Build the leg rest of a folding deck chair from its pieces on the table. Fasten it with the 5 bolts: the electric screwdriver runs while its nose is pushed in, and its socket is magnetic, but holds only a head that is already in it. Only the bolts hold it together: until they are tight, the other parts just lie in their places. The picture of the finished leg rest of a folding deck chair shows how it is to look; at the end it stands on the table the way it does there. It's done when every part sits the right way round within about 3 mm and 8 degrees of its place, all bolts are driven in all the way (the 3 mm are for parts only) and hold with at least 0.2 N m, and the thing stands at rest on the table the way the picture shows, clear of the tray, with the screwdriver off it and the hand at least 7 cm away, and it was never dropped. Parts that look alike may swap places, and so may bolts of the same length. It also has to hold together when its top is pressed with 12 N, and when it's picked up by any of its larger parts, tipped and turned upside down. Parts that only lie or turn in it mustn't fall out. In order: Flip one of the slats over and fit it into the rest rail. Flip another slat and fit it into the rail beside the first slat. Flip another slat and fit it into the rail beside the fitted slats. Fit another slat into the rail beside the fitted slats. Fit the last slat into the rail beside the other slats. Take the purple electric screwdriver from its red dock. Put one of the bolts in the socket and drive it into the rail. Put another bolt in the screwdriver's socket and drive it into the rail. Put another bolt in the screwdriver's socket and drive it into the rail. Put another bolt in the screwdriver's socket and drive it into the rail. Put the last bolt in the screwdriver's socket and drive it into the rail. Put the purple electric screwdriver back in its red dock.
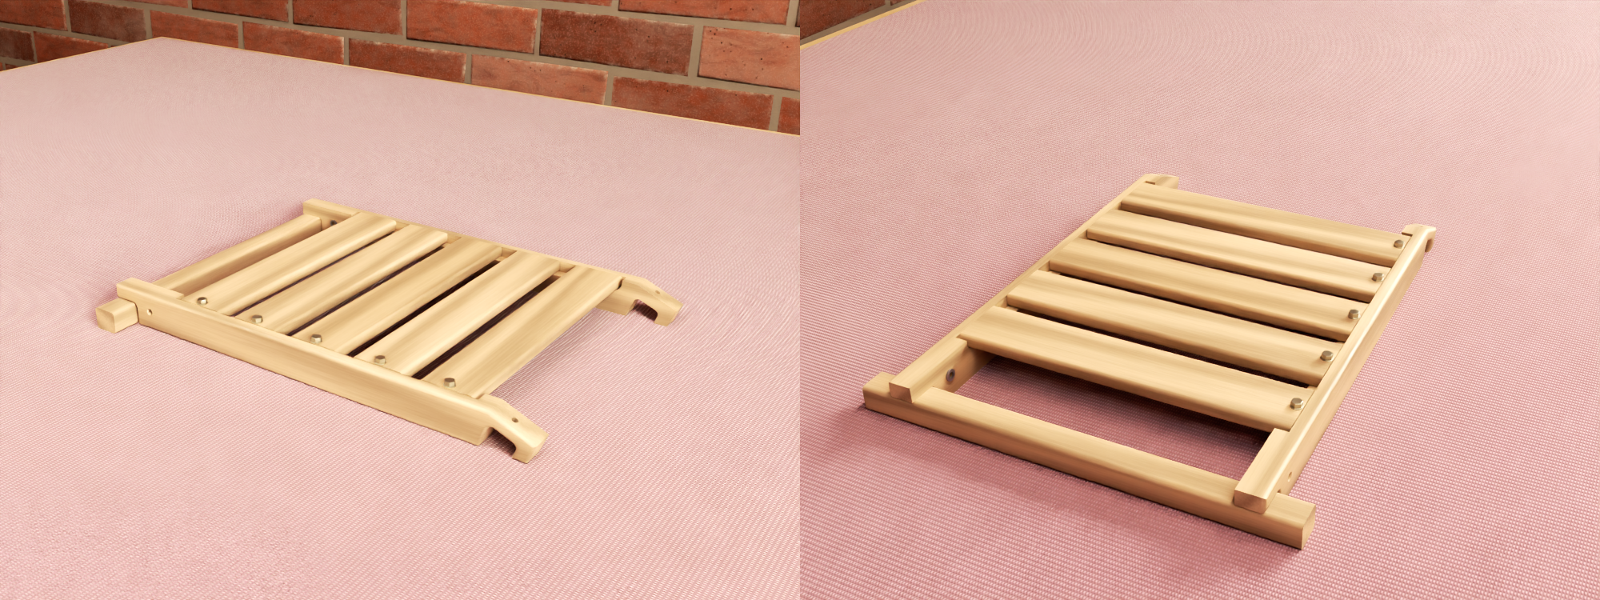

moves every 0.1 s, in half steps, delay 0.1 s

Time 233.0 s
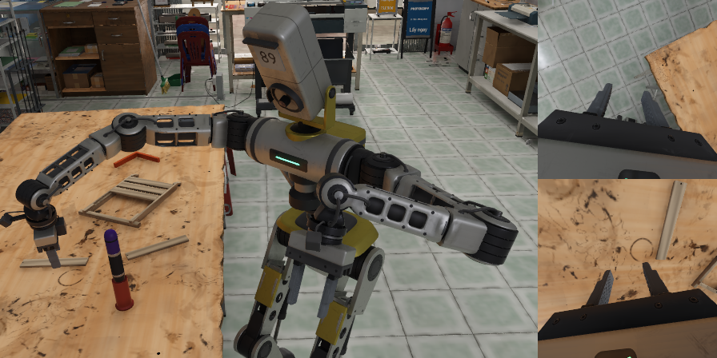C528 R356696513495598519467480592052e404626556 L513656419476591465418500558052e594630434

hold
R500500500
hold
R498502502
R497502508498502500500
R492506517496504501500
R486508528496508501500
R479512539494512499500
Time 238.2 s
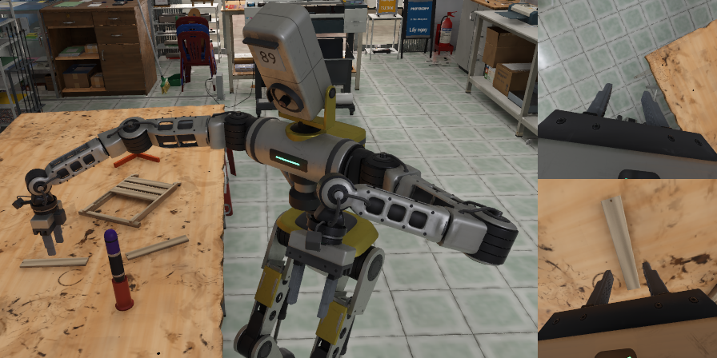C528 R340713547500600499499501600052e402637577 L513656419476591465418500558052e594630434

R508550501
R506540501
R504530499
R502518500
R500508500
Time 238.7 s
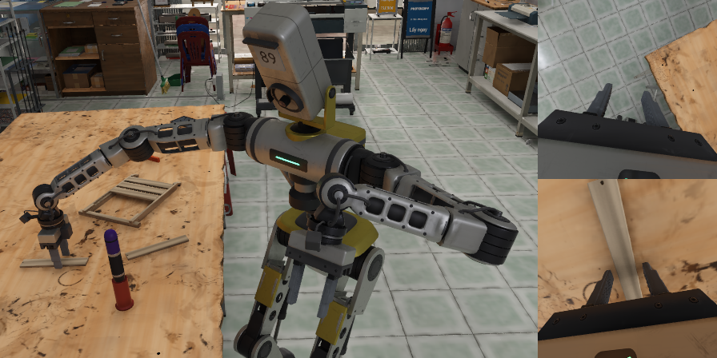C528 R341725547500600499499501600052e402642575 L513656419476591465418500558052e594630434

hold
hold
R500500502500500500460
R500500502500500500460
R500500500500500500460
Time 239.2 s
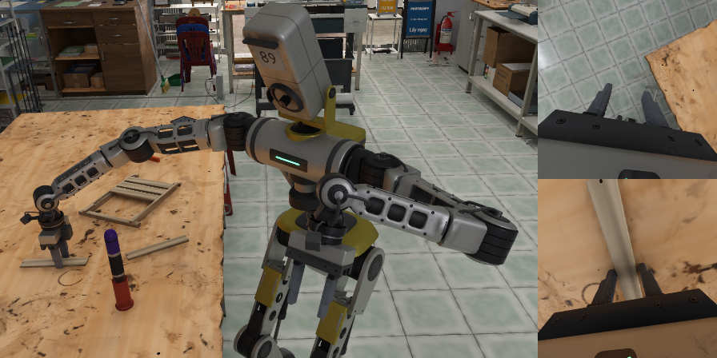C528 R341725547500600499499501600034e402643575 L513656419476591465418500558052e594630434

hold
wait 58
R500494500
R500486502
R500476502500502500500
R500468502500506500500
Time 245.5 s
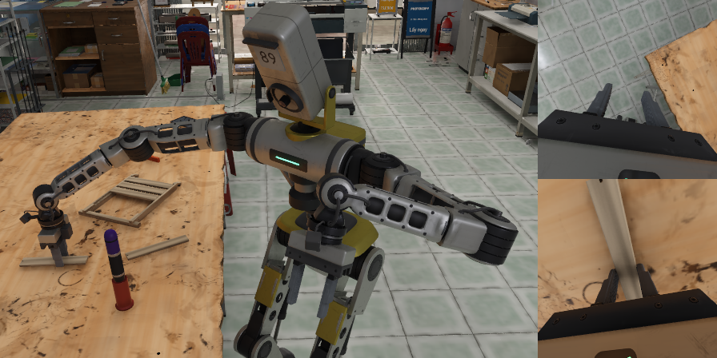C528 R341724547500600499499501600033e402642576 L513656419476591465418500558052e594630434

R501464506500516500500
R502464512500528500500e501472520
R500470518500540500500 Le500500500
R499478522500552500500
R499486526500562500500
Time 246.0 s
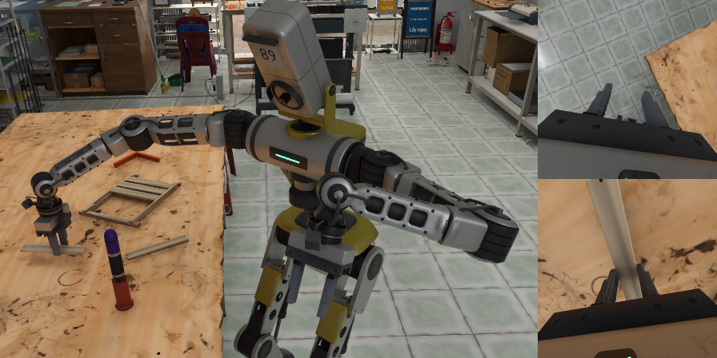C528 R342715549499600499519501598033e402636581 L513656419475591465418500558052e594629434

R502490528500568500500e503484520
R502494530500572500500 Le500500500
R500494530500572500500e503492520
R500494530500572500500
R500492528500572500500
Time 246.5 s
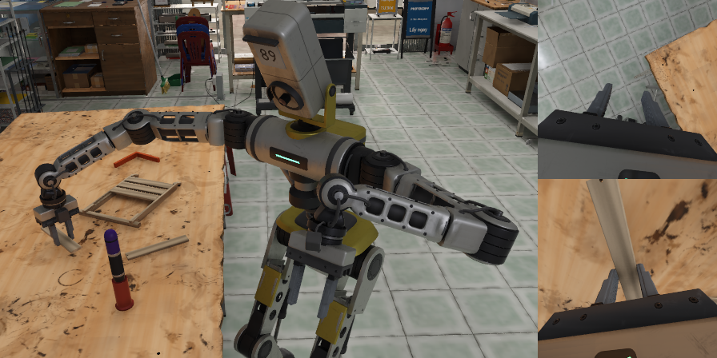C528 R342713557499600500573500568033e403634587 L513656419476591465418500558052e594630434

R502496530500572500500
R500496530500572500500
R500496532500572500500
R500494532500572500500
R502494530500570500500
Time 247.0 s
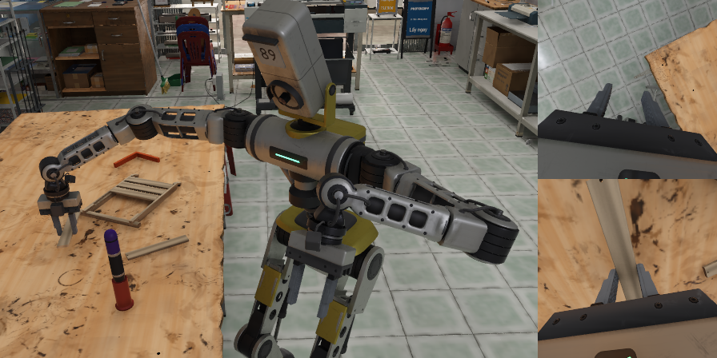C528 R342711565499600500600501507033e404633593 L513656419476591465418500558052e594629434

R502496530500572500500
R502496530500572500500
R500496530500572500500
R502496530502572500500e507508521
R502496530502572500500
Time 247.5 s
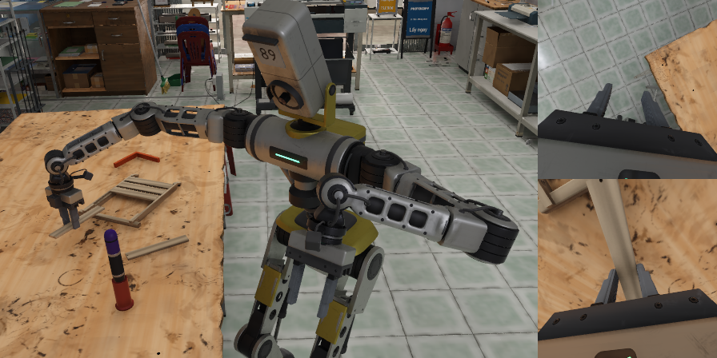C528 R342710574500600500582500443033e406632599 L513656419476591465418500558052e594629434

R502494530500572500500
R500494530500572500500
R500498530500570500500
R500500530502566500500
R501504526502558500500
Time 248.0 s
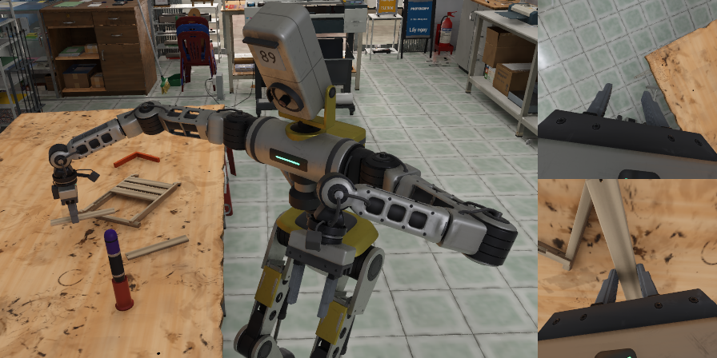C528 R343709583500600501523501403033e408634604 L513656419476591465418500558052e594630434

R501512520500548500500
R500518512500534500500
R499518508500522500500
R501516504500512500500
R500512502
